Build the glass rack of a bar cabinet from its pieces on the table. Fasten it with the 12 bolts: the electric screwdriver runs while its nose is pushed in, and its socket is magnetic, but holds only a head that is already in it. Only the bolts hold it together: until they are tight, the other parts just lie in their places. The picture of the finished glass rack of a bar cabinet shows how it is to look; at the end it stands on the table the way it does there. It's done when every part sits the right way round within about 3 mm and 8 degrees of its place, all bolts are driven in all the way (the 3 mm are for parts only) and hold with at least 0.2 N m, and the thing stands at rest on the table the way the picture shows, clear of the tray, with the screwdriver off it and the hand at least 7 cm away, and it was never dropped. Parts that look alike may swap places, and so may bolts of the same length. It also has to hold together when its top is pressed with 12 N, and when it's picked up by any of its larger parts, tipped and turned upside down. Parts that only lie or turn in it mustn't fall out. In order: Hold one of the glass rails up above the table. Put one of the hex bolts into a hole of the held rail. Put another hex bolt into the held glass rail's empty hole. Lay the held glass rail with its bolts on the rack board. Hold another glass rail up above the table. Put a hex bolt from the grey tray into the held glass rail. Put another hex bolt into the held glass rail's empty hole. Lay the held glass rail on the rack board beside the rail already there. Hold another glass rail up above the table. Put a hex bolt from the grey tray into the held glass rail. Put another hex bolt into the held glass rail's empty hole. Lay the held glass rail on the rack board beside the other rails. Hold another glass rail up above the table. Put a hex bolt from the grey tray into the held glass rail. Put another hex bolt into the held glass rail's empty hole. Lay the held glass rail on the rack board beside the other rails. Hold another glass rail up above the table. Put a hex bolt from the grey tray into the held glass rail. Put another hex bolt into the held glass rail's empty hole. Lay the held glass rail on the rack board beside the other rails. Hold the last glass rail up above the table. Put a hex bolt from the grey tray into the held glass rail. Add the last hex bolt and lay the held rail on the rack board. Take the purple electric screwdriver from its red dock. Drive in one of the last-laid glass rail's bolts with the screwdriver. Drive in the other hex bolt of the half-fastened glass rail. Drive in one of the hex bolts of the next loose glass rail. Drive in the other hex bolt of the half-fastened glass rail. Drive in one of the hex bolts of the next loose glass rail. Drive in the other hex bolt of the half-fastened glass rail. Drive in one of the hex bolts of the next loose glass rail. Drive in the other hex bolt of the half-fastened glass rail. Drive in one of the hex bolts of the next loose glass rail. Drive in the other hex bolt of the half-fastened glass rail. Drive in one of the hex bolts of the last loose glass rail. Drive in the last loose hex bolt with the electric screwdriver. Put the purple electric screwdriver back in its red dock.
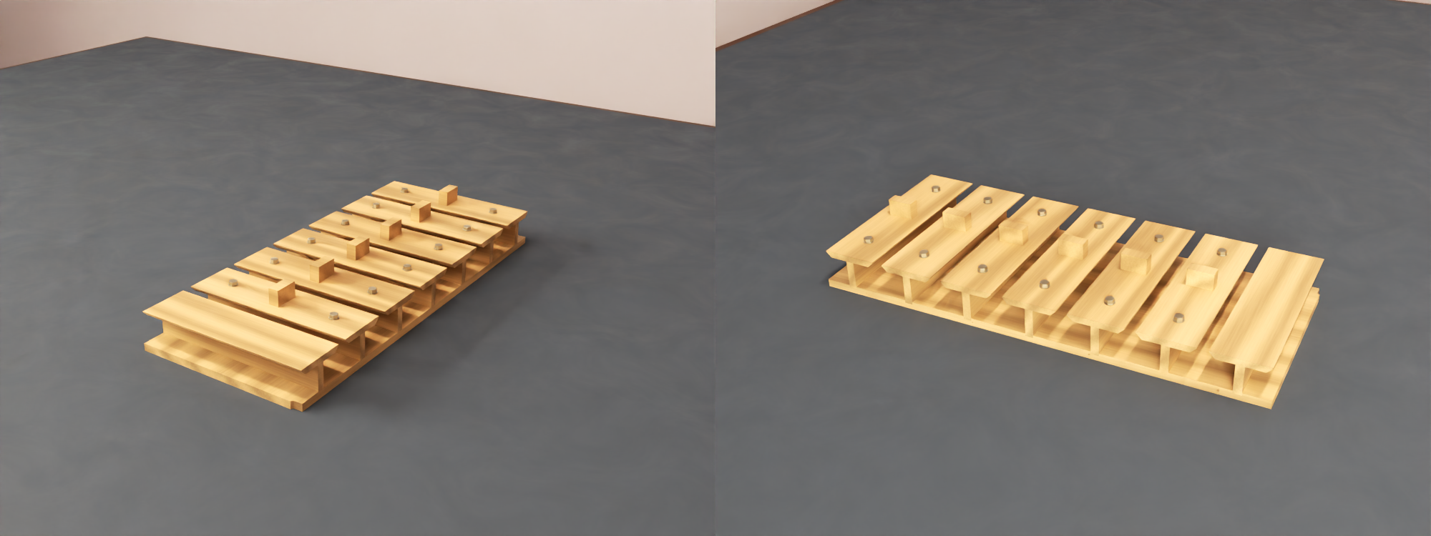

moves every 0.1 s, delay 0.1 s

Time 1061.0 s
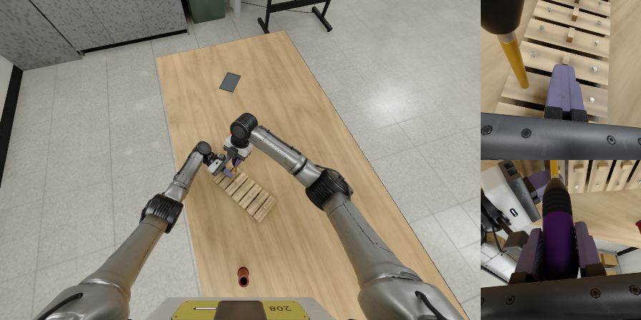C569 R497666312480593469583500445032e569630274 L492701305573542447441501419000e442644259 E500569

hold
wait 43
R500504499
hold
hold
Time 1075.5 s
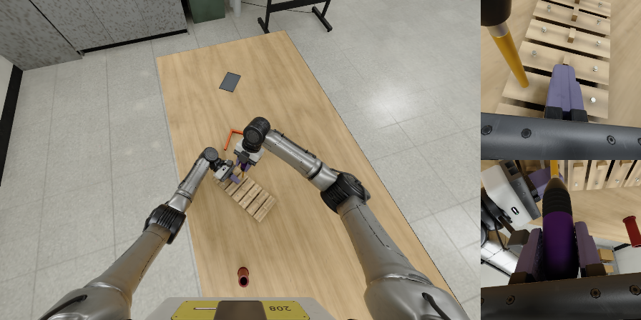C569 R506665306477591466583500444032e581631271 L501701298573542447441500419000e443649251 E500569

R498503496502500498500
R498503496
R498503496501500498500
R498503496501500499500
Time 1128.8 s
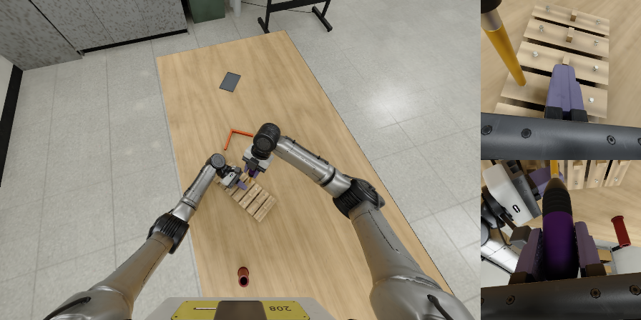C569 R514663299478592466583499444032e591632267 L509701290573542446441500419000e446653244 E500569

R500503500
R499504500
R500505500
R501504499
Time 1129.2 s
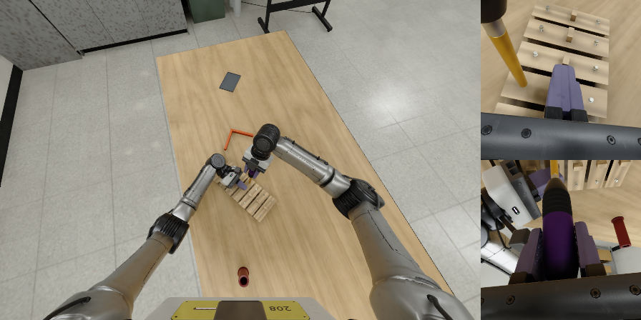C569 R514664299478591466583499444032e590632267 L509701290573542446441500419000e446653244 E500569

R501504499
hold
R500503498
R499502497502500499500
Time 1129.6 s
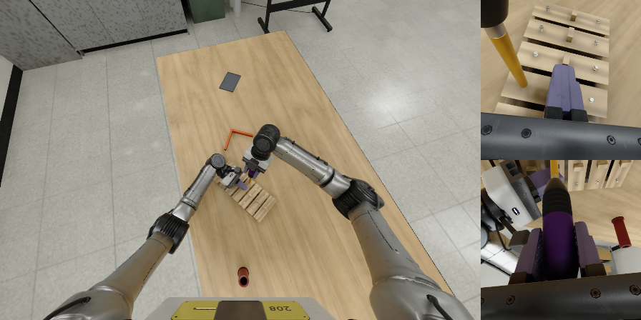C569 R514665299478591466583499444032e590632267 L509701290573542446441500419000e446653244 E500569

R499502496
R499502497502500499500
R499502496502500499500
R498503496502500498500
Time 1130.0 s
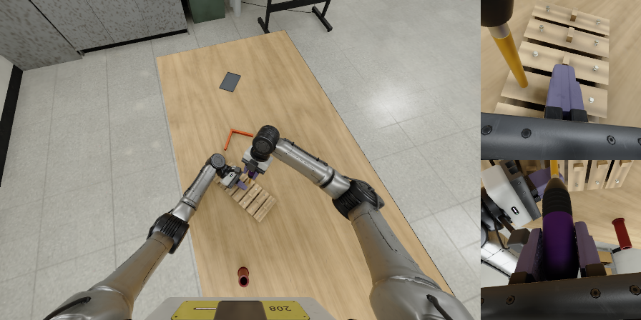C569 R514665298479592468583499444032e590632267 L509701290573542446441500419000e446653244 E500569

R498503496502500499500
R499503496502500499500
hold
hold
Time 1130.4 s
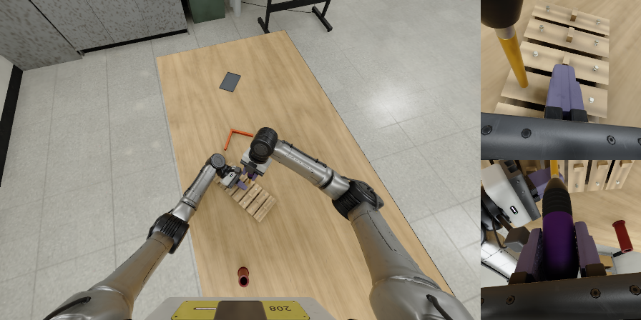C569 R513665297481594470583500444032e590632266 L509701290573542446441500419000e446653244 E500569

R500504499
hold
hold
R501503499
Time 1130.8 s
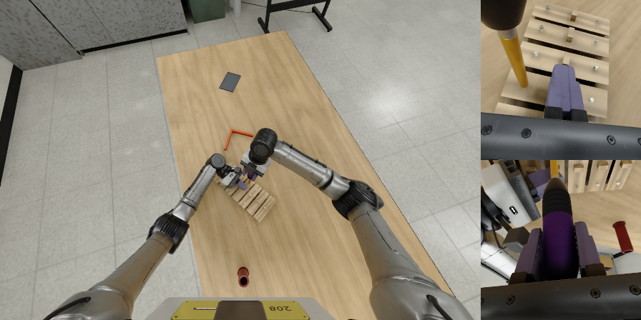C569 R513665297481594470583500444032e590633266 L509701290573542446441500419000e446653244 E500569

hold
R500504499
hold
hold
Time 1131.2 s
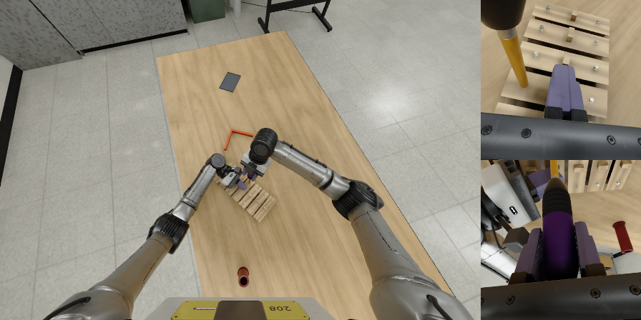C569 R513665297481594470583499444032e590633266 L509701290573542446441500419000e446653244 E500569

hold
hold
R500504499
hold
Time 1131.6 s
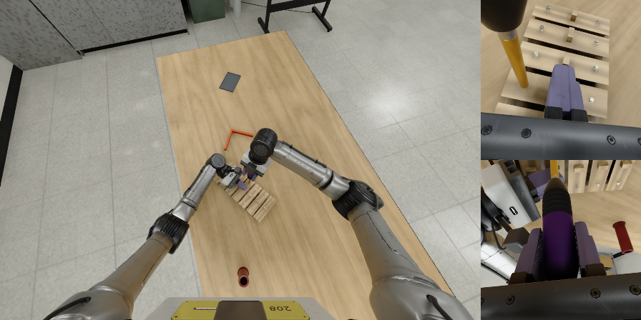C569 R513665297481594470583499444032e590633266 L509701290573542446441500419000e446653244 E500569

hold
hold
hold
hold
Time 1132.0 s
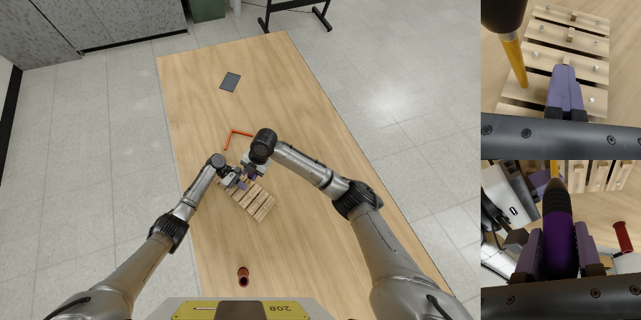C569 R513665297481594470583499444032e590633266 L509701290573542446441500419000e445653244 E500569

hold
hold
R500504499
hold
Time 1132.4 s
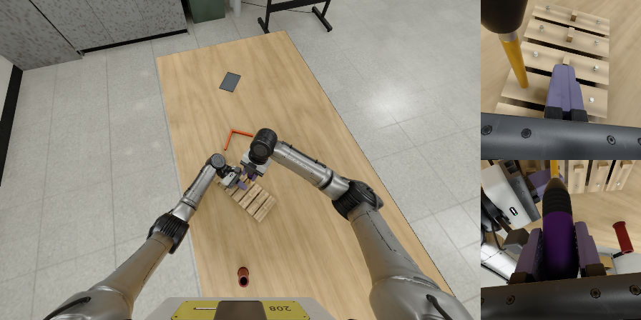C569 R513665297481594470583499444032e590633266 L509701290573542446441500419000e446653244 E500569

hold
hold
R500504499
hold
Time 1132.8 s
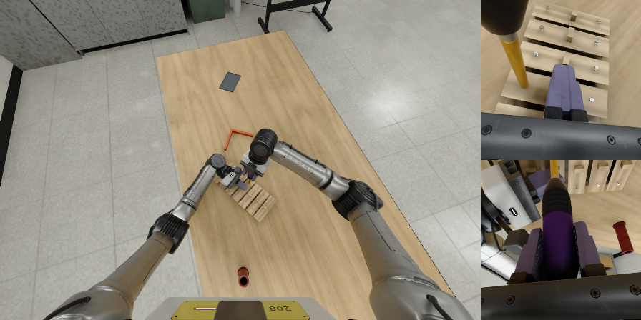C569 R513666297481594470583499444032e590633266 L509701290573542446441500419000e445653244 E500569

R500504499
hold
R500504499
hold
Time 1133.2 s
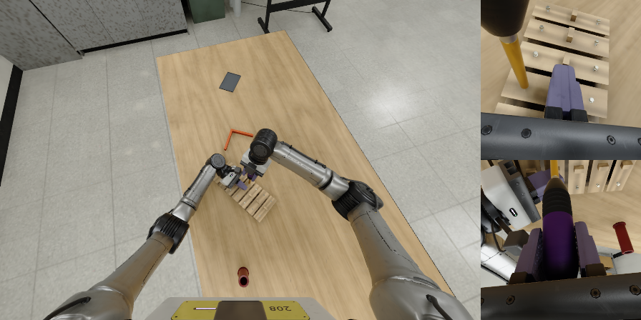C569 R513666297481593470583499444032e590633266 L509701290573542446441500419000e446653244 E500569

hold
hold
hold
hold
